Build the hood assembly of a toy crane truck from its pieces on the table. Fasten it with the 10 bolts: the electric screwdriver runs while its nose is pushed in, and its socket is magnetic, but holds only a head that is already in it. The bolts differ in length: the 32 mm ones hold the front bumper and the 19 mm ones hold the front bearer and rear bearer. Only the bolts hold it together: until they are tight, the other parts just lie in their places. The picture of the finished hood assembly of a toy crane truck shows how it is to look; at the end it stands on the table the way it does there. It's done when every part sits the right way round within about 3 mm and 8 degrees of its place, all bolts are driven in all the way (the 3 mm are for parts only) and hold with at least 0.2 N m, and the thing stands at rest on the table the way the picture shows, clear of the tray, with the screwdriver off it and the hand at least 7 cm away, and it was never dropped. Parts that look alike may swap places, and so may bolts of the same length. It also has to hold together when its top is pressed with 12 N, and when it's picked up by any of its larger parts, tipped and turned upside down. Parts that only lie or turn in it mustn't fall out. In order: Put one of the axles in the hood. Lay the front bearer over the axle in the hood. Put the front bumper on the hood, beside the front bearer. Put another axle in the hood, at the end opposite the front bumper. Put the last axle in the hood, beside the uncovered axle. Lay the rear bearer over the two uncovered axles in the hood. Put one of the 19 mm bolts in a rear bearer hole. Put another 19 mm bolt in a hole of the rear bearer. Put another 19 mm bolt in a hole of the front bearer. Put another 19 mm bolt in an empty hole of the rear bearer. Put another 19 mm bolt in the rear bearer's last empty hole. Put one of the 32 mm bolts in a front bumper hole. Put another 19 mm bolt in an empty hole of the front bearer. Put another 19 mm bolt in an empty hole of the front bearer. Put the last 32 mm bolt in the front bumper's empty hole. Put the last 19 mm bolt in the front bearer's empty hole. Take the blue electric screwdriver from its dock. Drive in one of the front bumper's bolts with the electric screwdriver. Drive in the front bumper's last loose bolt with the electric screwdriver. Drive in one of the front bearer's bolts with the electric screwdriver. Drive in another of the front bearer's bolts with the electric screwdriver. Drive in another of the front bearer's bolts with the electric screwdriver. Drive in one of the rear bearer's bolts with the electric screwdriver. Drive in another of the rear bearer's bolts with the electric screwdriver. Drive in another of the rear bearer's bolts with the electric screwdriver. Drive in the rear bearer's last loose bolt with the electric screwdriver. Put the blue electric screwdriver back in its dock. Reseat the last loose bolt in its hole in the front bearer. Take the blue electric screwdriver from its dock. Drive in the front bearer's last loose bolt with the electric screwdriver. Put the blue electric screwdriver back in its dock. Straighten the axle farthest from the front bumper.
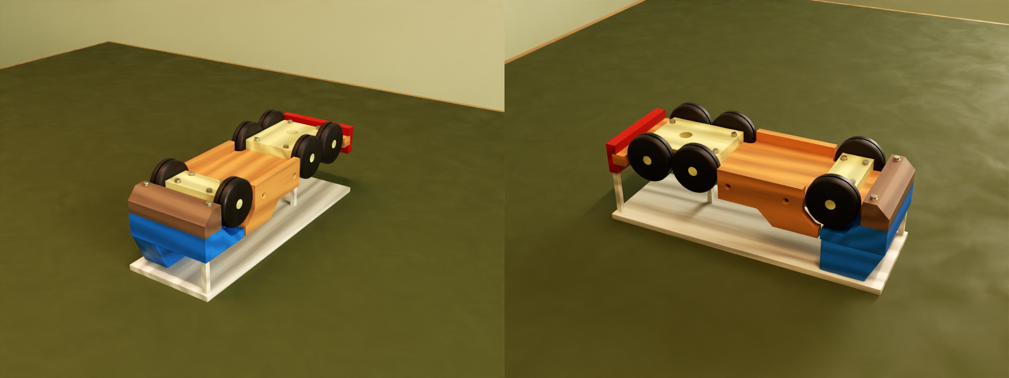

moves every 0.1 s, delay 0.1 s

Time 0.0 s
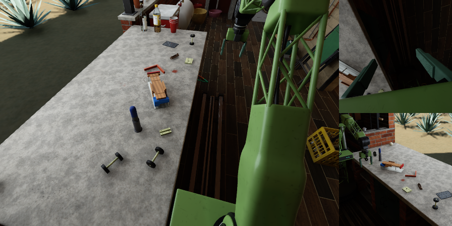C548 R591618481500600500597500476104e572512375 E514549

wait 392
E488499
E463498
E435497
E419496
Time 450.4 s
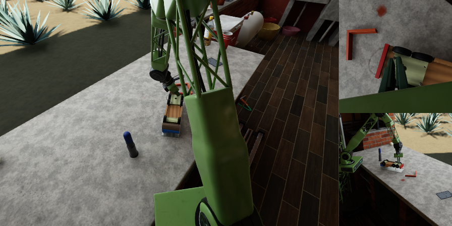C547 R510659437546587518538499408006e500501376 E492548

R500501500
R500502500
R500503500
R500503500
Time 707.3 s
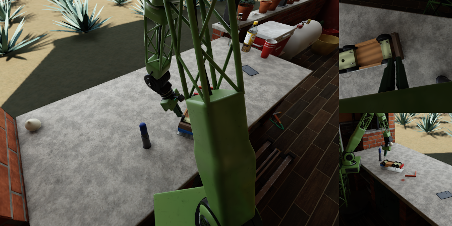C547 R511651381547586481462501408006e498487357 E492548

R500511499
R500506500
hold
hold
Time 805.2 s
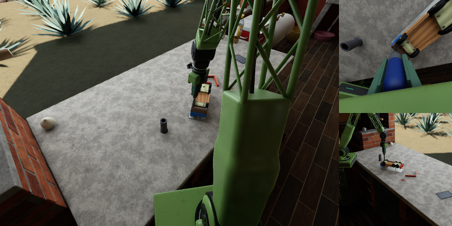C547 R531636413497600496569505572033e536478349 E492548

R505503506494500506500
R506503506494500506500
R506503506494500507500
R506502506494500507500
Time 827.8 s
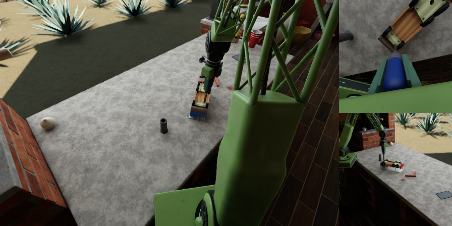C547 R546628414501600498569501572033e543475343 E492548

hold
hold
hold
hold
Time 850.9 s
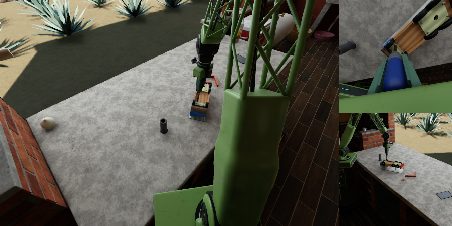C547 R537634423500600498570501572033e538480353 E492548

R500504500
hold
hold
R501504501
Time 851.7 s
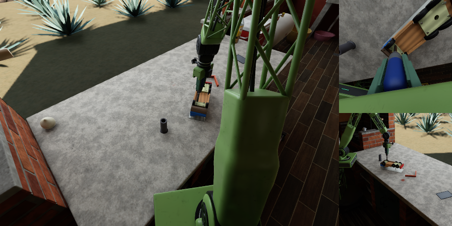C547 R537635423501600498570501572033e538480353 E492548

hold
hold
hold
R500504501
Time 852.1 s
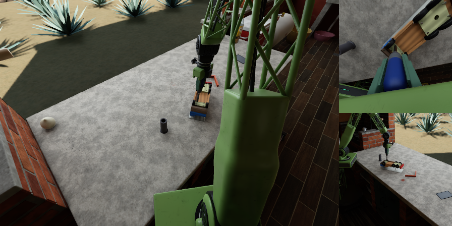C547 R537635423501600498569501572033e538480353 E492548

hold
R501504500
R501504500
hold
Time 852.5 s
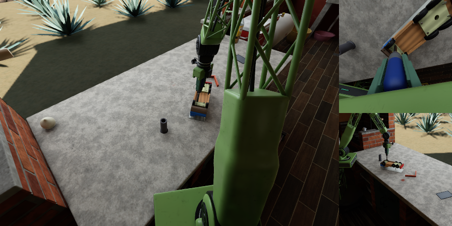C547 R537635423500600498570501572033e538480354 E492548

hold
R500504500
hold
hold
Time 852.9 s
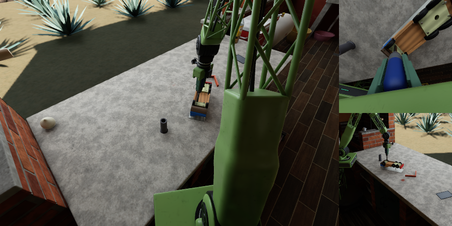C547 R537635423501600498569501572033e538480354 E492548

R501504501
hold
R500504500
R500504500
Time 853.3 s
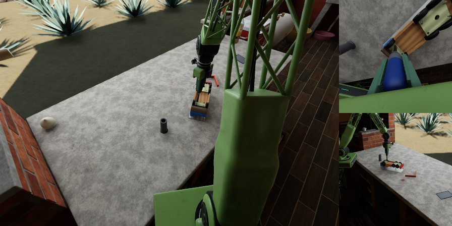C547 R537635423501600498569501572033e538480354 E492548

hold
hold
hold
R501505500
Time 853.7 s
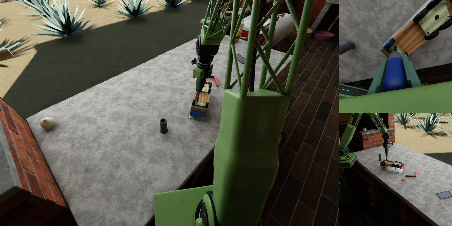C547 R537635423501600498569501572033e538480354 E492548

hold
R500504501
R500504501
hold
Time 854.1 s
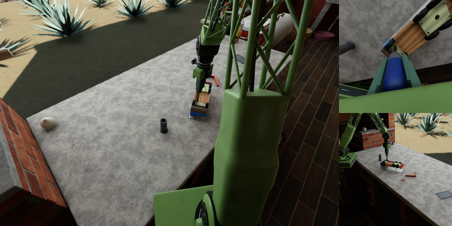C547 R537636423501600498569501572033e538480354 E492548

hold
hold
hold
hold
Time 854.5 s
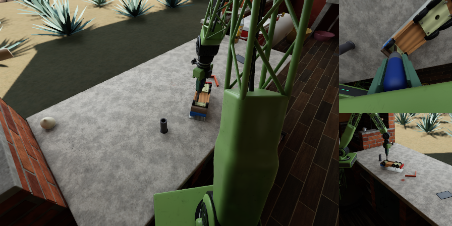C547 R537636423501600498569501572033e538480354 E492548

hold
hold
hold
R500504500
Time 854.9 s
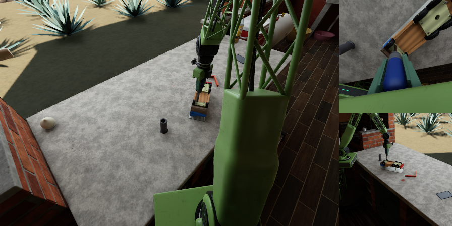C547 R537636423501600498569501572033e538480354 E492548

hold
hold
hold
hold
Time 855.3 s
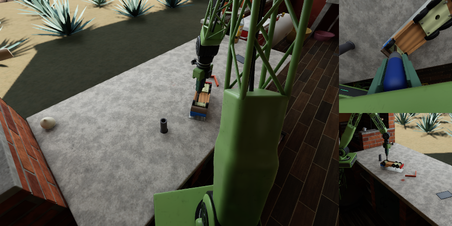C547 R537636423501600498569501572033e538480354 E492548

hold
hold
hold
hold
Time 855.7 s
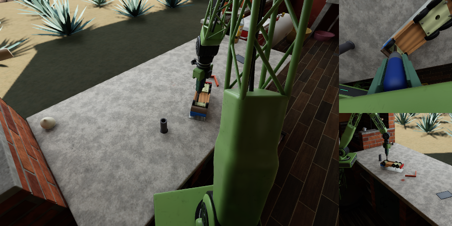C547 R537636423501600498569501572033e538480354 E492548

hold
hold
hold
hold
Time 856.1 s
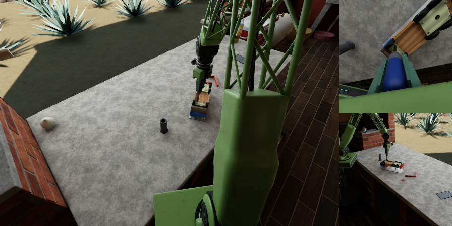C547 R537636423501600498569501572033e538480354 E492548

R499503499502500498500
R498503498504500496500
R496502497506500495500
R496502496506500494500
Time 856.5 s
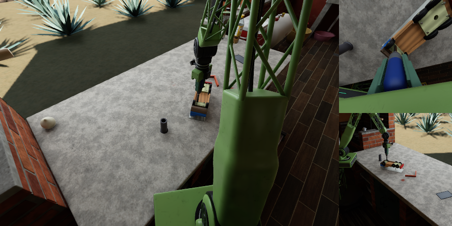C547 R536636421507600504569492572033e536479352 E492548

R495502495507500493500
R495503495507500493500
R495502495507500493500
R494503495507500493500
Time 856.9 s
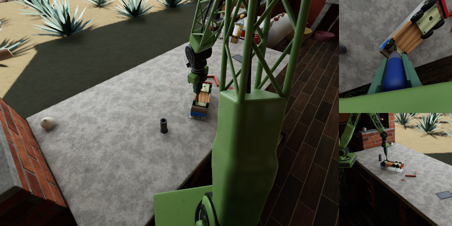C547 R534636419517597514568478570033e531477348 E492548

R494503495506500494500
R494502495505500495500
R495497495503500498500
R495491495501500500500
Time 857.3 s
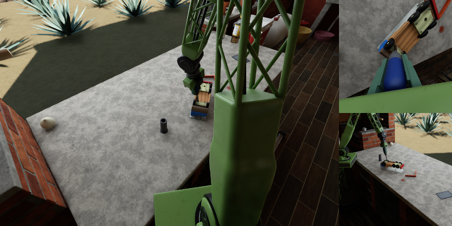C547 R532635417525594522565466568033e527476345 E492548

R498487496499500501500
R499487498497500503500
R503491500494500506500
R506495501493500507500
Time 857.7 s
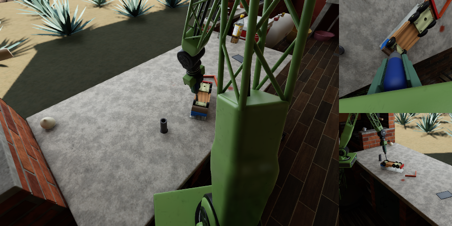C547 R532631416519597516567475569033e529474341 E492548

R507497502492500508500
R507496503491500510500
R508495503489500511500
R507495502491499509500
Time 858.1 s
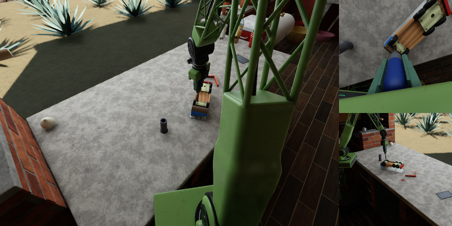C547 R535629417505600502570495572033e535475343 E492548

R504497502494499506500
R502498500497500503500
hold
hold
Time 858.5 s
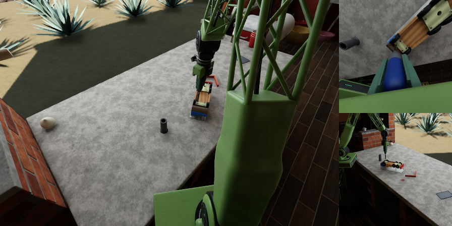C547 R536628417501600498569501572033e538476345 E492548

R500500500
hold
hold
R500499500
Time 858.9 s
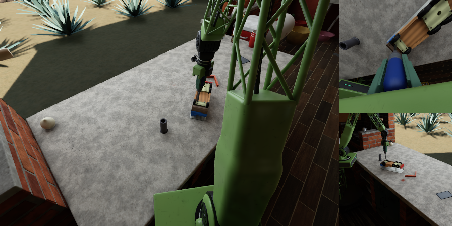C547 R536629417501600498569501572033e538476345 E492548

hold
hold
hold
hold
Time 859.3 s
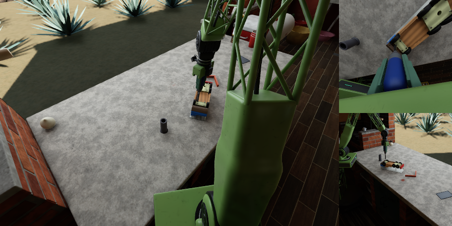C547 R536629418501600498569501572033e538476345 E492548

hold
hold
hold
hold
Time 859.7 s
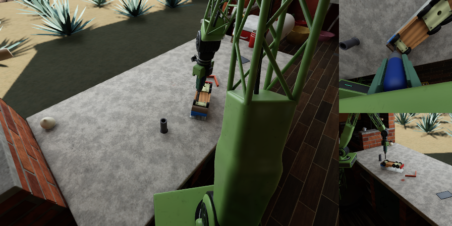C547 R536629418501600498569501572033e538476345 E492548

hold
hold
hold
hold
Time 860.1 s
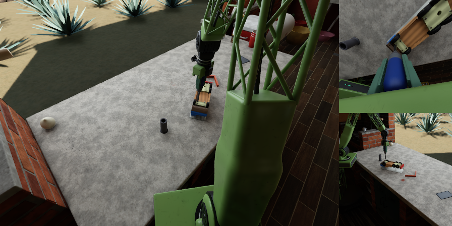C547 R536629418501600498569501572033e538476345 E492548

hold
hold
hold
hold
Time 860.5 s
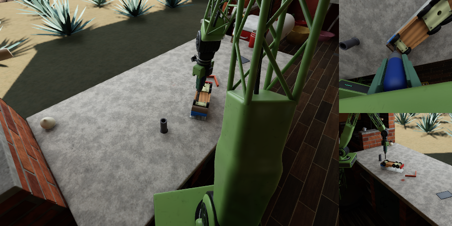C547 R536629418501600498569501572033e538476345 E492548

hold
hold
hold
hold
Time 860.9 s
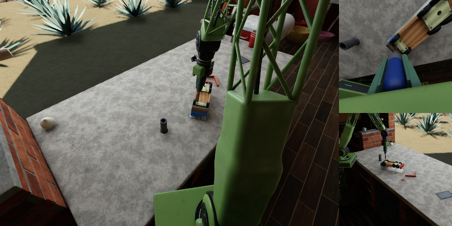C547 R536629418501600498569501572033e538476345 E492548

hold
hold
hold
hold
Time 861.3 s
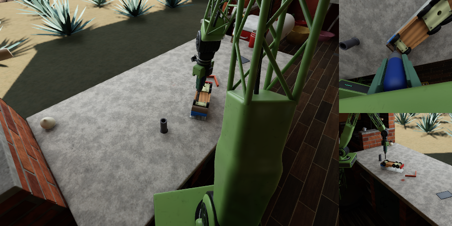C547 R536629418501600498569501572033e538476345 E492548

hold
hold
hold
hold
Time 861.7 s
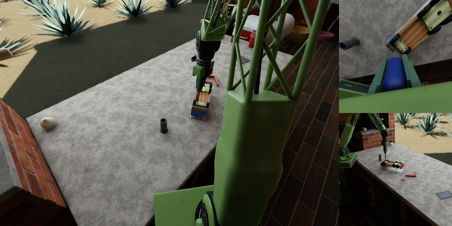C547 R536629418501600498569501572033e538476345 E492548

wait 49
R502500501
R504502503
R504503502
R501503501
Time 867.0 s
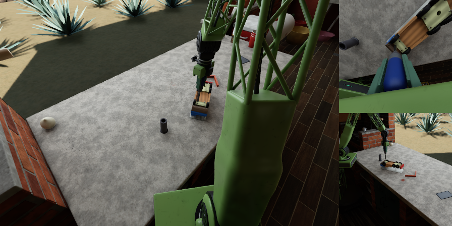C547 R537629418501600498569501572033e538476346 E492548

R500503500
R500505500
R500504500
R500503500
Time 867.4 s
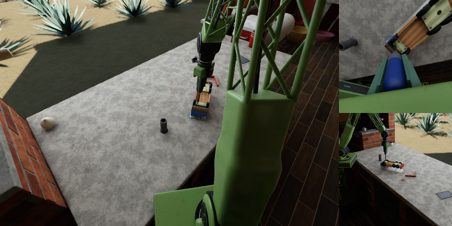C547 R537631418501600498569501572033e538477348 E492548

R500503500
R500503500
R500502500
R500503500
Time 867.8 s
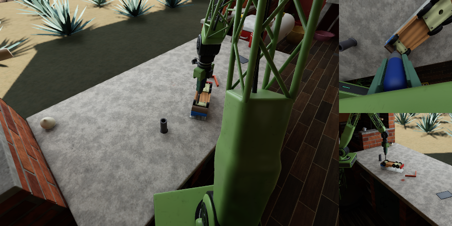C547 R537633418501600498569501572033e538477349 E492548

hold
hold
R500502500
R500503501
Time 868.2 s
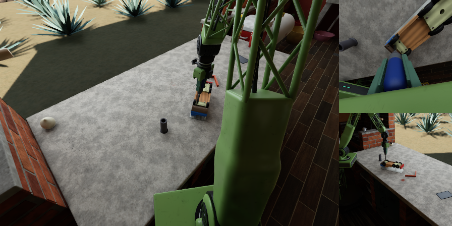C547 R537633418500600498569501572032e538478350 E492548

R501503501
hold
hold
R500503501
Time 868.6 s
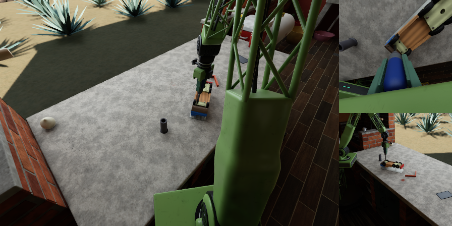C547 R537633418500600497569502572032e538478350 E492548

hold
R500503501
hold
R501504501
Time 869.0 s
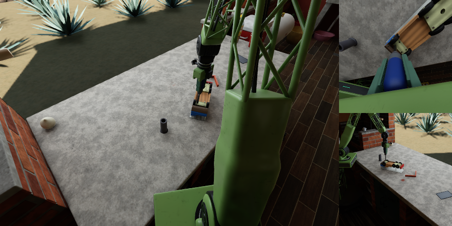C547 R537634418501600497569502572032e538478350 E492548

hold
hold
R500503501
hold
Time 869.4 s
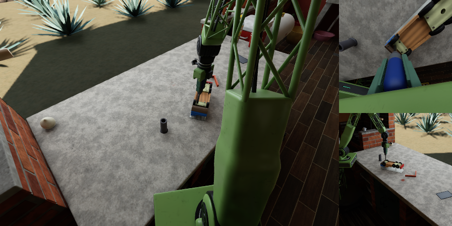C547 R537634418500600497569502572032e538478350 E492548

hold
R501503501
hold
R501504501
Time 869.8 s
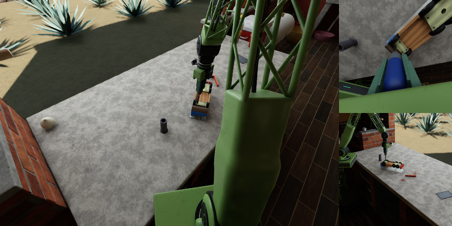C547 R537634418500600497569502572032e538478350 E492548

hold
hold
hold
hold
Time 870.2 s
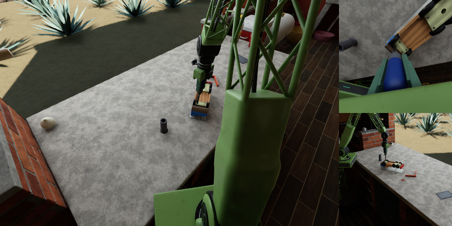C547 R537634418500600497569502572032e538478350 E492548

hold
hold
hold
hold
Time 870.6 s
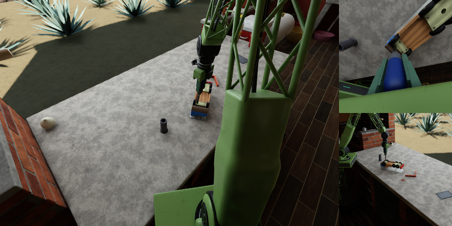C547 R537634418500600497569502572032e538478350 E492548

hold
hold
hold
hold
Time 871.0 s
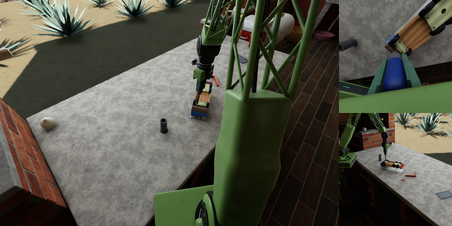C547 R537634418500600497569502572032e538478350 E492548

hold
hold
R501505501
hold
